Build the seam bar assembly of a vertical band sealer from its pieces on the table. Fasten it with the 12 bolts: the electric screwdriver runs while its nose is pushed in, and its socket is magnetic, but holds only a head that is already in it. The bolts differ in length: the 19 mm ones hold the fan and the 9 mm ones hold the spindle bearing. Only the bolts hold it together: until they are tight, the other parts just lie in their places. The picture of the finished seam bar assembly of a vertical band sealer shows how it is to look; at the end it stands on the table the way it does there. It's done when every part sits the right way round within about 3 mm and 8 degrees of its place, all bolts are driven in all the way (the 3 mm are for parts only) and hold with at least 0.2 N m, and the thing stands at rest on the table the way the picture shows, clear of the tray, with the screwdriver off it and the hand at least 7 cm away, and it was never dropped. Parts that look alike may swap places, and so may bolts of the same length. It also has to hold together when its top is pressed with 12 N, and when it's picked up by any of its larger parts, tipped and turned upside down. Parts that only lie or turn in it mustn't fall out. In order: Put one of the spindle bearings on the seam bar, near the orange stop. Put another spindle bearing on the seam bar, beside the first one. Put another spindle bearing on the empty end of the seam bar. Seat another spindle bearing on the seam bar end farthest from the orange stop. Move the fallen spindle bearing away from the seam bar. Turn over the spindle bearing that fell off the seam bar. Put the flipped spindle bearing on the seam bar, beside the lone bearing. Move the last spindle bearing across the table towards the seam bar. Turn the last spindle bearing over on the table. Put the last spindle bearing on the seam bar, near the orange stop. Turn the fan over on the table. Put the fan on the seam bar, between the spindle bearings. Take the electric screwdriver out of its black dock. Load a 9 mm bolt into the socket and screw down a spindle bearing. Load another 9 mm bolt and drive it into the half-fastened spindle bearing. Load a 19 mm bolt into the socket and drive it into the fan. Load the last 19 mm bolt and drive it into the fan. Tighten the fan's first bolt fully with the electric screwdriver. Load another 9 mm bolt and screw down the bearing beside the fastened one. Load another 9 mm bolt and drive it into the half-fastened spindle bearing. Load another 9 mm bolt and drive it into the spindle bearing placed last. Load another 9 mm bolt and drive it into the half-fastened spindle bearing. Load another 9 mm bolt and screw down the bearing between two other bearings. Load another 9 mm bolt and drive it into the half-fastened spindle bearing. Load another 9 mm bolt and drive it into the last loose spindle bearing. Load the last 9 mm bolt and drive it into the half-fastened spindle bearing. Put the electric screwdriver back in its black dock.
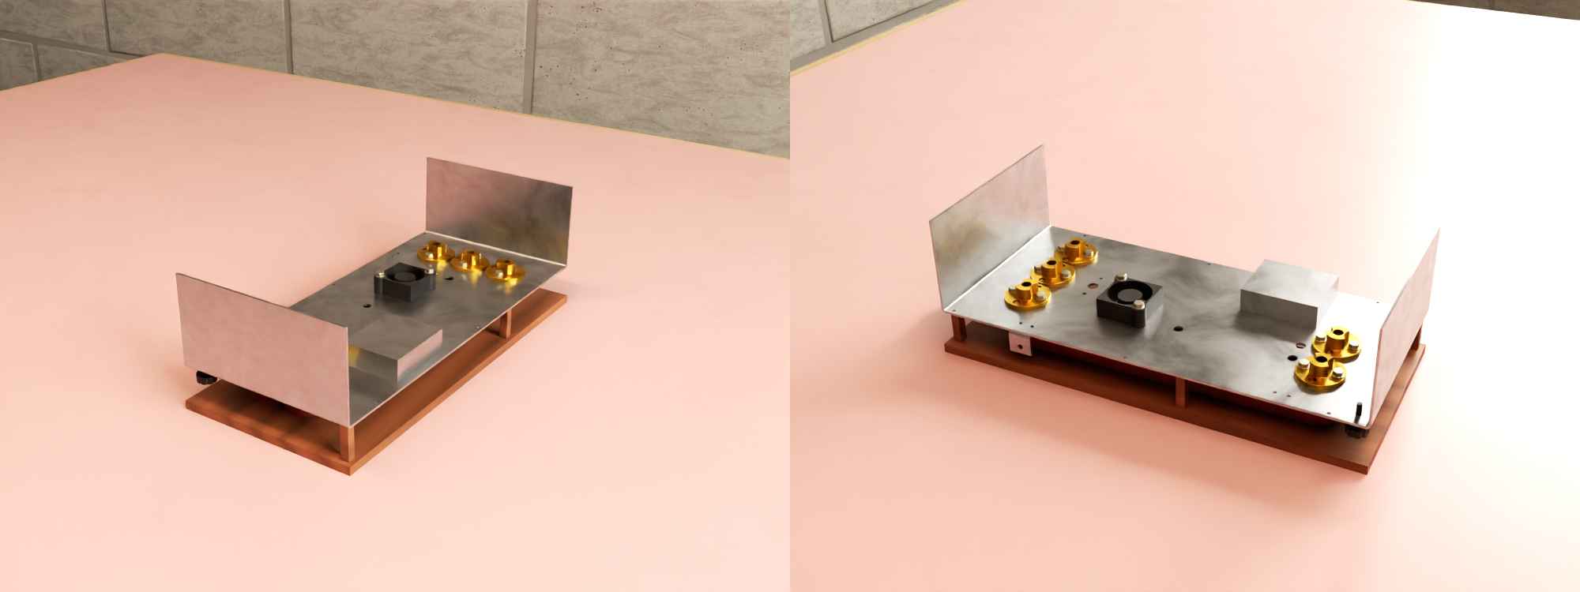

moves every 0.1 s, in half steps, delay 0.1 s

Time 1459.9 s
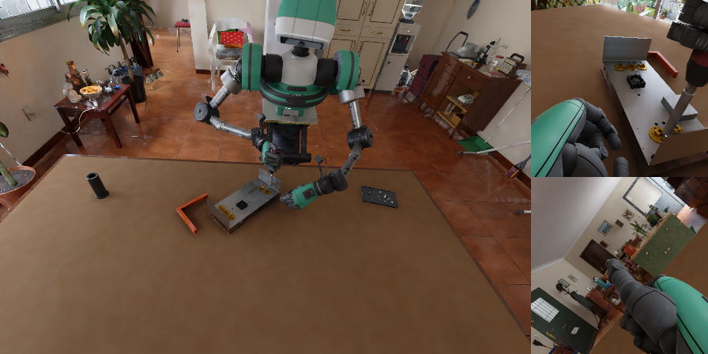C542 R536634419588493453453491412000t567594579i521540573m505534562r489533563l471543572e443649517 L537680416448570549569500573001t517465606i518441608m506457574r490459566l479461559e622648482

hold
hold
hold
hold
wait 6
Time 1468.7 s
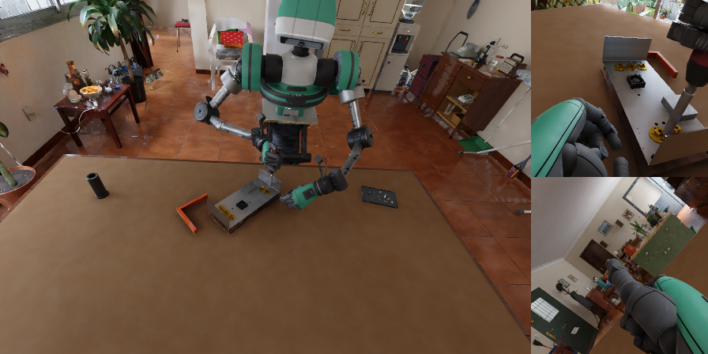C542 R536634419588493453453491412000t567594579i521540573m505534562r489533563l471543572e443649517 L537680416448570549569500573001t517465606i518441608m506457574r490459566l479461559e622648482

hold
hold
hold
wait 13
L498498499503498499500
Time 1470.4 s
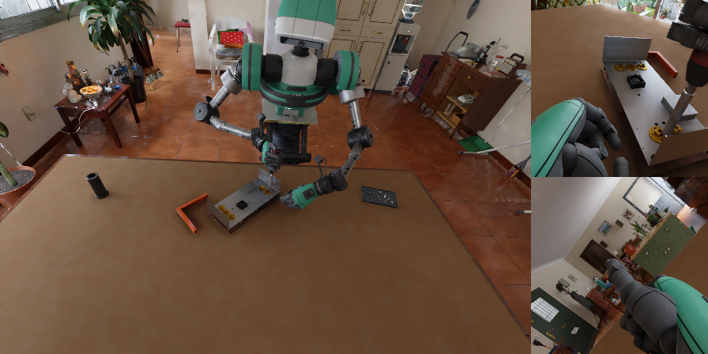C542 R536634419588493453453491412000t567594579i521540573m505534562r489533563l471543572e443649517 L537680416448570549569500573001t517465606i518441608m506457574r490459566l479461559e622648482

L493496493514492497500
L487494487524486497500
L487494484529482495500
Rl500500498 L487498484531480497500
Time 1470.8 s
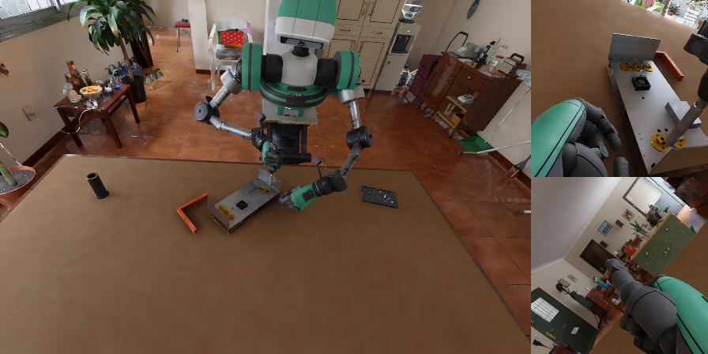C542 R536634419588493453453491412000t567594579i521540573m505534562r489533563l471543572e443649517 L536679414446565553564491576001t517465606i518441608m506457574r490459566l479461559e621647480

L486498486531480497500
L484500487531480497500
L486500486529482495500
L487502487527484496500
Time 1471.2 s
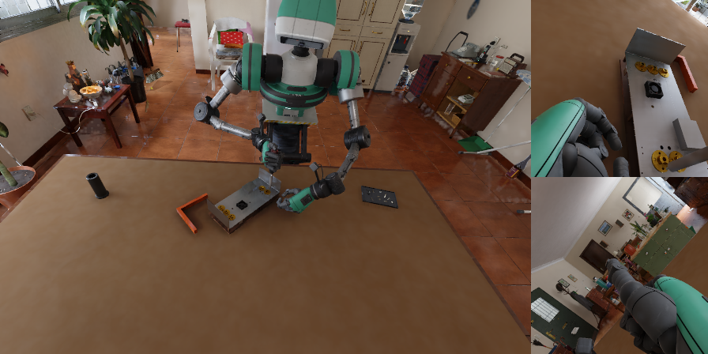C542 R536634419588493453453491412000t567594579i521540573m505534562r489533563l471543572e443649517 L532678412440554559553472580001t517465606i518441608m506457574r490459566l479461559e617646477

L491500492517490497500
hold
hold
hold
